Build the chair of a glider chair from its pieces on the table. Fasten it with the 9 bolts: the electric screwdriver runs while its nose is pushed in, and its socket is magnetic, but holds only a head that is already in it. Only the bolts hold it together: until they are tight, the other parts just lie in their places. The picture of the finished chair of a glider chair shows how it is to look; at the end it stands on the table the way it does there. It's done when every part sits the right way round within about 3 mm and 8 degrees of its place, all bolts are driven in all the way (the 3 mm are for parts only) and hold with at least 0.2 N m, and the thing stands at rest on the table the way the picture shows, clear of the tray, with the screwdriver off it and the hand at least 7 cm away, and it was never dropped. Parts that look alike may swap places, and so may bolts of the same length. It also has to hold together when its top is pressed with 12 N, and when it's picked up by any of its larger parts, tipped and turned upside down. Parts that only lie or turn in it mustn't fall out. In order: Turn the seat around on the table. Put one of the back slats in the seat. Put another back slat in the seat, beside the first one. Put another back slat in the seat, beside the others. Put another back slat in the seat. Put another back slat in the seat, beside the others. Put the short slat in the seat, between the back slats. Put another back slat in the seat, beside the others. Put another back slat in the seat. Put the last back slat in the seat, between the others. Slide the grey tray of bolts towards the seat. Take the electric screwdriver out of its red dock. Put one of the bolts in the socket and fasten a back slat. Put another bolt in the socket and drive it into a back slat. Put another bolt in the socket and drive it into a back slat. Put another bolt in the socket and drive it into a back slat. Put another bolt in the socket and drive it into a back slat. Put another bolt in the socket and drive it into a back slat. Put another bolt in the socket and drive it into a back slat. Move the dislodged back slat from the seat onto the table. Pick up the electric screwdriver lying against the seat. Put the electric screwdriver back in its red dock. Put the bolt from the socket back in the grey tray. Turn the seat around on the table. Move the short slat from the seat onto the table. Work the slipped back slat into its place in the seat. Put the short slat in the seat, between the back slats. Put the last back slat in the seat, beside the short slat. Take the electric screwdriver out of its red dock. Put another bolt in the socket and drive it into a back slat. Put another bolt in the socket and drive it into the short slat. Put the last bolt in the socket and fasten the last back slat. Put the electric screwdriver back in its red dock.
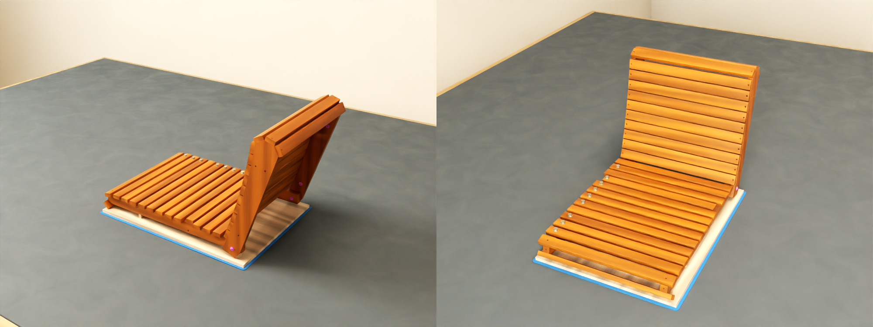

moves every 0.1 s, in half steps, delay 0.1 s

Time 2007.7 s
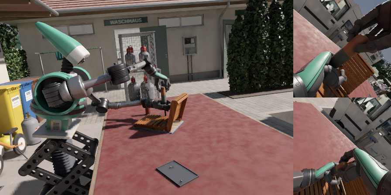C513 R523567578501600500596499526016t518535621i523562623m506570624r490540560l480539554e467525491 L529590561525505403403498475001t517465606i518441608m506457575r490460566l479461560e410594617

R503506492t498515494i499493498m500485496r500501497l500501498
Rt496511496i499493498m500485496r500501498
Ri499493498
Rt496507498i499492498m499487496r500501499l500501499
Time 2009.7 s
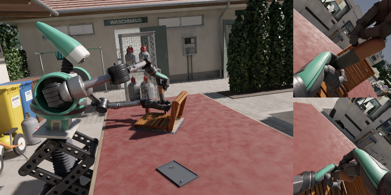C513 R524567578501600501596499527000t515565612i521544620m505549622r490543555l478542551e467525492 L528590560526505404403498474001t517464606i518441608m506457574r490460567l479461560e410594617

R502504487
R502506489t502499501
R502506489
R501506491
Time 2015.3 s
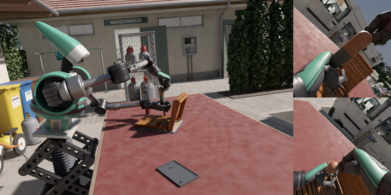C513 R527566573501600499597499525000t515569612i522541621m505539618r490543556l478542551e467524489 L528591562528502404404498472001t518465606i518441608m506457574r490460567l479462560e408595616

Rt502500500
R498500499 L500500500502500501500
R501500498
L500500500502500501500
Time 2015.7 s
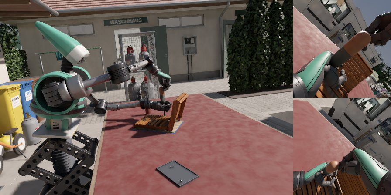C513 R527566573501600499597499525000t515568612i522540621m505539618r490543556l478542551e467524489 L528591562528501404404499472001t518465606i518441608m506457574r490460567l479462560e408595615

hold
hold
hold
hold
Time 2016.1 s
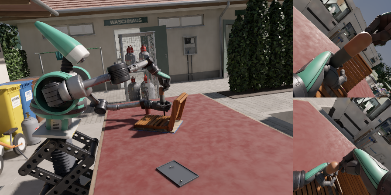C513 R527566573501600499597499525000t515568612i522541621m505539618r490543556l478542551e467524489 L528591562528501404404498472001t518465606i518441608m506457574r490460567l479462560e408595615

R498498499
hold
hold
hold
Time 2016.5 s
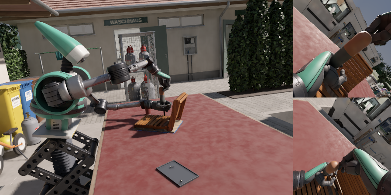C513 R527566573501600499597499525000t515568612i522541621m505539618r490543556l478542551e467524489 L528591562528502404404498472001t518465606i518441608m506457574r490460567l479462560e408595615

hold
hold
hold
hold
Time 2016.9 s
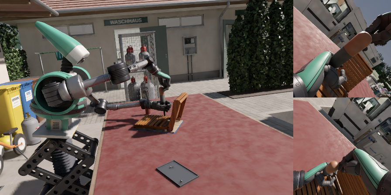C513 R527566573501600499597499525000t515568612i522541621m505539618r490543556l478542551e467524489 L528591562528502404404498472001t518465606i518441608m506457574r490460567l479462560e408595616

hold
hold
hold
hold
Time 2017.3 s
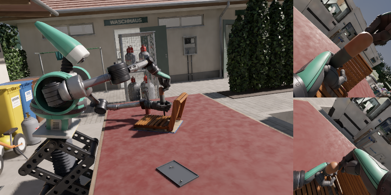C513 R527566573501600499597499525000t515568612i522541621m505539618r490543556l478542551e467524489 L528591562528501404404498472001t518465606i518441608m506457574r490460566l479461560e408595615

hold
hold
hold
hold
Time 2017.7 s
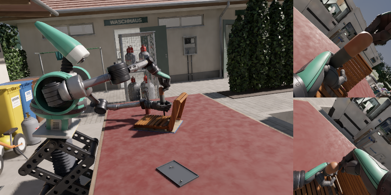C513 R527566573501600499597499525000t515568612i522541621m505539618r490543556l478542551e467524489 L528591562528502404404498472001t518465606i518441608m506457574r490460566l479461560e408595615

hold
hold
hold
Ri498496498 Lt499500500
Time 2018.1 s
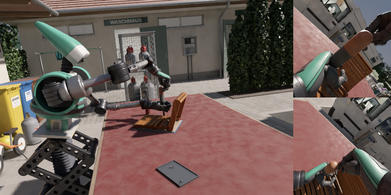C513 R527566573501600499597499525000t515568612i522541621m505539618r490543556l478542551e467524489 L528592562528502404404498472002t518466606i518441608m506457574r490460566l479461560e408595615

hold
hold
Rt502500500i498498499
hold
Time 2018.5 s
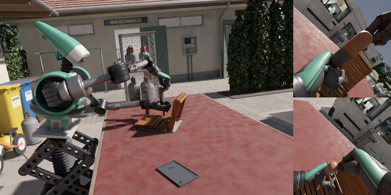C513 R527566573501600499597499525000t515568612i522540621m505539618r490543556l478542551e467524489 L528591562528502404404498472002t517466606i518441608m506457574r490460566l479461560e408595615

Ri498496498 Ll500499499
Rt503501500i498495497
Ri498494497
hold
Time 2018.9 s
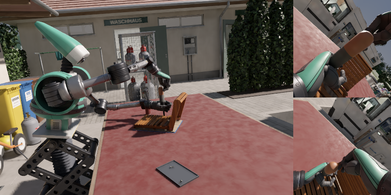C513 R527566573501600499597499525000t515568613i521541622m505539618r490543556l478542551e467524489 L528592562528502404404498472003t517466606i518441608m506457574r490460567l479461560e408595616

Rt505502499
hold
Rt505502499
hold
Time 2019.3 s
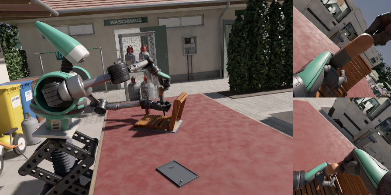C513 R527566573501600499597499525000t513567613i519540621m505538618r490543556l478542551e467524489 L528591562528502404404498472002t517466606i518441608m506457574r490460566l479461560e408595616

hold
hold
hold
hold
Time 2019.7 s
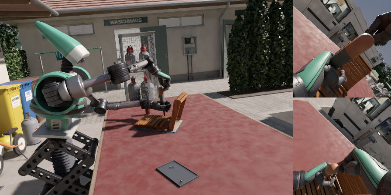C513 R527566573501600499597499525000t513567612i519539620m505538618r490543556l478542551e467524489 L528591562528502404404498472002t517466606i518441608m506457574r490460566l479461559e408595616

hold
Rt505501500
hold
hold
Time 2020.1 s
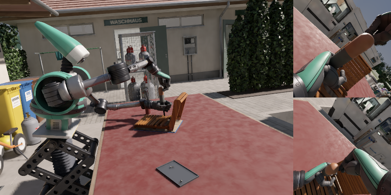C513 R527566573501600499597499525000t513567612i519539620m505538618r490543556l479542551e467524489 L528591562528502404404498472002t517466606i518441608m506457574r490460566l479461559e408595616

hold
hold
hold
R502498501
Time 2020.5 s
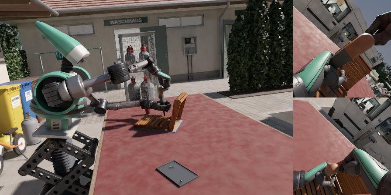C513 R527566573501600499597499525000t513567613i519538620m505538618r490543556l478542551e467524489 L528591562528502404404498472002t517466606i518441608m506457574r490460566l479461560e408595616

R506492502
R498500499 L500500500
hold
hold
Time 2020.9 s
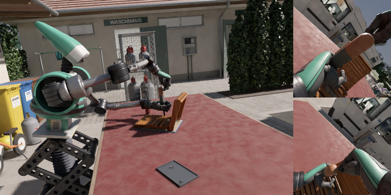C513 R528566573501600499597499525000t513566613i519539620m505538618r490543556l479542551e467524490 L528591562528502404404498472002t517466606i518441608m506457574r490460566l479461559e408595616

hold
hold
hold
hold
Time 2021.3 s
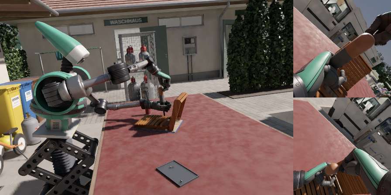C513 R527566573501600499597499525000t513566613i519539620m505538618r490543556l479542551e467524489 L528591562528502404404498472002t517466606i518441608m506457574r490460566l479461559e408595616

hold
hold
hold
hold
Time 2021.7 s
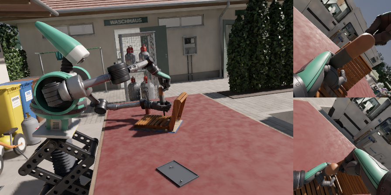C513 R527566573501600499597499525000t513566613i519539620m505538618r490543556l479542551e467524489 L528591562528502404404498472002t517466606i518441608m506457574r490460566l479461559e408595616

hold
hold
hold
hold
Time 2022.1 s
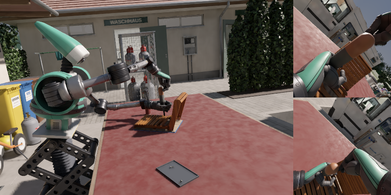C513 R527566573501600499597499525000t513566613i519538620m505538618r490543556l478542551e467524489 L528591562528502404404498472002t517466606i518441608m506457574r490460566l479461559e408595616

hold
hold
hold
hold
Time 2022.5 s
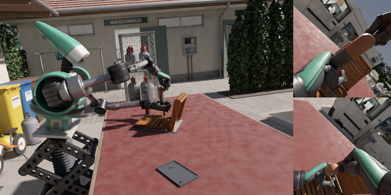C513 R527566573501600499597499525000t513566613i519539620m505538618r490543556l478542551e467524489 L528591562528502404404498472002t517466606i518441608m506457574r490460566l479461559e408595616

hold
hold
hold
hold
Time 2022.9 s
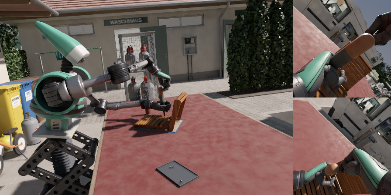C513 R527566573501600499597499525000t513566613i519539620m505538618r490543556l478542551e467524489 L528591562528502404404498472002t517466606i518441608m506457574r490460566l479461559e408595616

hold
hold
hold
hold
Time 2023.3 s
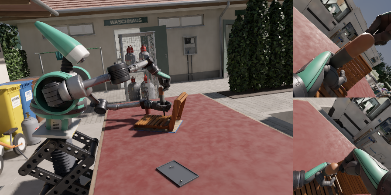C513 R527566573501600499597499525000t512566613i519538620m505538618r490543556l478542551e467524489 L528591562528502404404498472002t517466606i518441608m506457574r490460566l479461560e408595616

hold
hold
hold
hold
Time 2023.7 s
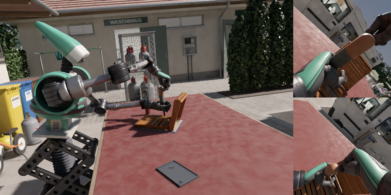C513 R527566573501600499597499525000t513566613i519539620m505538618r490543556l478542551e467524489 L528591562528502404404498472002t517466606i518441608m506457574r490460566l479461559e408595616

hold
hold
hold
hold
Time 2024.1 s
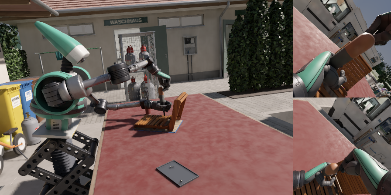C513 R527566573501600499597499525000t512566613i519538620m505538618r490543556l478542551e467524489 L528591562528502404404498472002t517466606i518441608m506457574r490460566l479461560e408595615

hold
hold
hold
hold
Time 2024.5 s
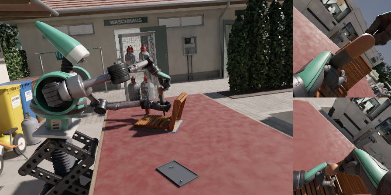C513 R527566573501600499597499525000t513566613i519538620m505538618r490543556l478542551e467524489 L528591562528502404404498472002t517466606i518441608m506457574r490460566l479461560e408595616

hold
hold
hold
hold
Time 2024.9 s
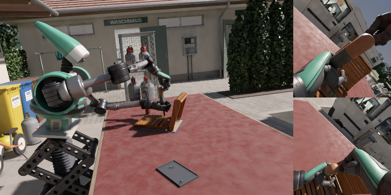C513 R527566573501600499597499525000t513566613i519538620m505538618r490543556l479542551e467524489 L528591562528502404404498472002t517466606i518441608m506457574r490460566l479461559e408595616

hold
hold
hold
hold
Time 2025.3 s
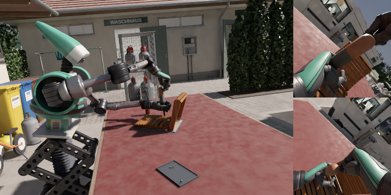C513 R527566573501600499597499525000t513566613i519539620m505538618r490543556l479542551e467524489 L528591562528502404404498472002t517466606i518441608m506457574r490460566l479461559e408595616

Rt505503499
hold
hold
hold
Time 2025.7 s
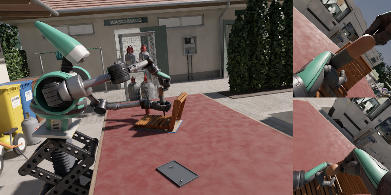C513 R527566573501600499597499525000t513566613i519539620m505538618r490543556l479542551e467524489 L528591562528502404404498472002t517466606i518441608m506457574r490460566l479461559e408595616

hold
hold
hold
R502494501
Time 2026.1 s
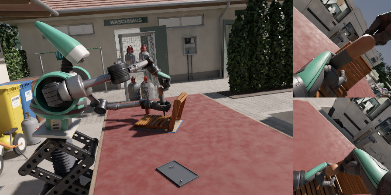C513 R527566573501600499597499525000t513566613i519539620m505539618r490543556l479542551e467524489 L528591562528502404404498472002t517466606i518441608m506457574r490460566l479461559e408595616

R506486502t505502499
R511474502
R512466503
R509454504
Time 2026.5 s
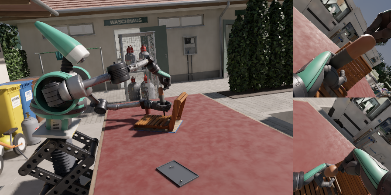C513 R529563573501600499597499525000t513567613i519538620m505538618r490543556l479542551e466523491 L528591562528502404404498472002t517466606i518441608m506457574r490460566l479461559e408595616

R503442502
R498438499
R494442498
R494458498
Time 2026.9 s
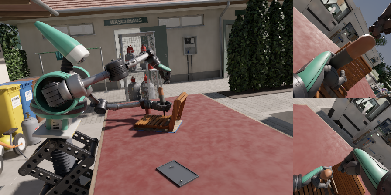C513 R529554574501600499597499525000t513567613i519538620m505538618r490543556l479542551e464520493 L528591562528502404404498472002t517466606i518441608m506457574r490460566l479461559e408595616

R496478499
hold
hold
hold
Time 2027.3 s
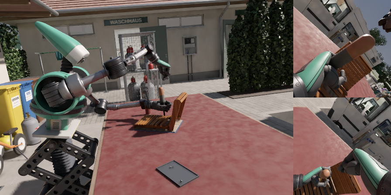C513 R528548574501600499597499525000t513567613i519538620m505538618r490543556l479542551e464517494 L528591562528502404404498472002t517466606i518441608m506457574r490460566l479461559e408595616

hold
hold
hold
hold
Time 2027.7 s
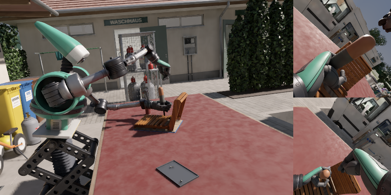C513 R529548574501600499597499525000t513567613i519538620m505538618r490543556l479542551e464517494 L528591562528502404404498472002t517466606i518441608m506457574r490460566l479461559e408595616

hold
hold
hold
Rt503502499
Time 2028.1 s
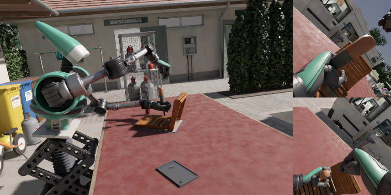C513 R529548574501600499597499525000t513567613i519538620m505538618r490543556l479542551e464517494 L528591562528502404404498472002t517466606i518441608m506457574r490460566l479461559e408595616

Rt504503499i499494495m500499499
Rt509502497i498488483m500493487
Rt515501494i499489466m500492466r500498501l500499501
Rt517501491i501503450m500500453r500496502l500498502
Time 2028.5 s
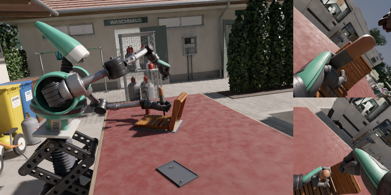C513 R529548574501600499597499525000t514567612i519533615m505537615r490543556l479542551e464517494 L528591562528502404404498472002t517466606i518441608m506457574r490460566l479461559e408595616

Rt517498493i503512458m500509463r500495503l500497503
Rt514496495i502512475m500507478r500497502
Rt513492502i501509481m501506488l500498501
Rt513492503i501508483m501501490
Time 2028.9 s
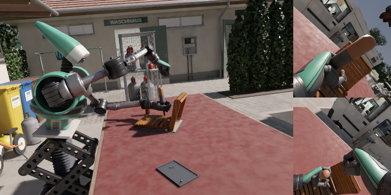C513 R529548574501600499597499525000t520578596i520534582m504537577r490538558l479539554e464517494 L528591562528502404404498472002t517466606i518441608m506457574r490460566l479461559e408595616

Rt514489508i500507483m501500497
Rt515493504i500507483m500499496
Rt515493505m500501497
Ri499506487m500501497
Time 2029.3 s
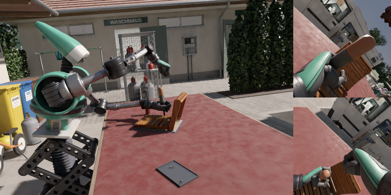C513 R529548574501600499597499525000t518576596i522535580m505539567r490538559l478538554e464517494 L528591562528502404404498472002t517466606i518441608m506457574r490460566l479461559e408595616

Rt515494503
hold
Ri499505488
Rt516495502
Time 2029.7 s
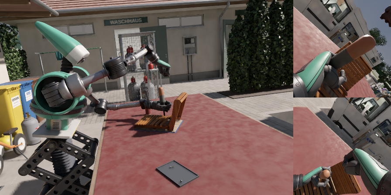C513 R529548574501600499597499525000t517575597i522535579m505540564r490538559l478538554e464517494 L528591562528502404404498472002t517466606i518441608m506457574r490460566l479461559e408595616

Rt514494503i498505488
Rt514494503i498507487
Ri499506487
Ri498506488
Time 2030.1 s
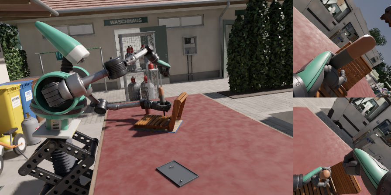C513 R529548574501600499597499525000t517573599i523535578m505540564r490538559l478538554e464517494 L528591562528502404404498472002t517466606i518441608m506457574r490460566l479461559e408595616

Ri499506487
Rt515495502i498507486
Rt516495502
Rt516496501i498506488
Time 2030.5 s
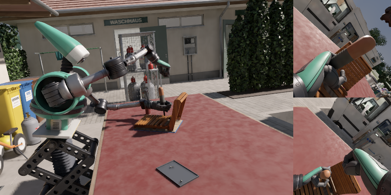C513 R529548574501600499597499525000t517571600i523534578m505540564r490538559l478538554e464517494 L528591562528502404404498472002t517466606i518441608m506457574r490460566l479461559e408595616

Rt513496502
Rt515496501
Rt514496501
hold
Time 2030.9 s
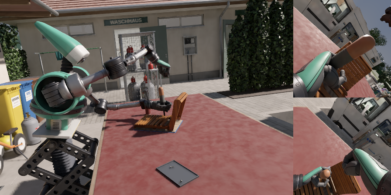C513 R529548574501600499597499525000t517569602i524534578m505540564r490538559l478538554e464517494 L528591562528502404404498472002t517466606i518441608m506457574r490460566l479461559e408595616

Rt517497501
Rt507502497i499500496
Rt504501498i500501497
Ri499501497
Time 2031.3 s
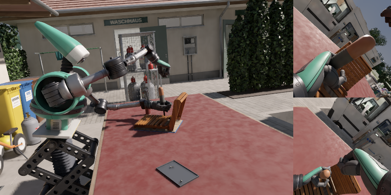C513 R529548574501600499597499525000t532565603i521541566m505540564r490538559l478538554e464517494 L528591562528502404404498472002t517466606i518441608m506457574r490460566l479461559e408595616

hold
hold
hold
hold
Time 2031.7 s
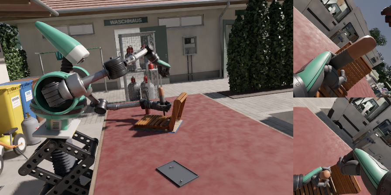C513 R529548574501600499597499525000t534565602i520542563m505541564r490538559l478538554e464517494 L528591562528502404404498472002t517466606i518441608m506457574r490460566l479461559e408595616

hold
hold
hold
hold
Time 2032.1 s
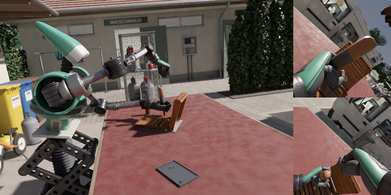C513 R529548574501600499597499525000t534565602i520542563m505541564r490538559l478538554e464517494 L528591562528502404404498472002t517466606i518441608m506457574r490460566l479461559e408595616

hold
hold
hold
hold
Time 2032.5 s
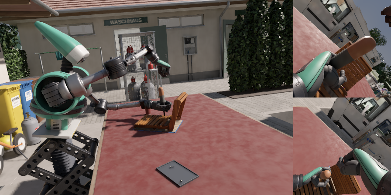C513 R529548574501600499597499525000t534565602i520542563m505541564r490538559l478538554e464517494 L528591562528502404404498472002t517466606i518441608m506457574r490460566l479461559e408595616

hold
hold
hold
hold
